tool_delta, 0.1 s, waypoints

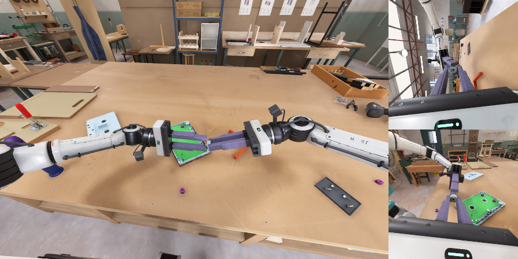R 62 344 294, -94 34 6, 13 18 98, 21. L 30 342 298, 99 1 -13, -3 99 -17, 32. Base. Camera 510, 0 68 73, 100 0 0

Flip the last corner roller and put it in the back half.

R500500500500500500495 L500500506500500500500 B500500500
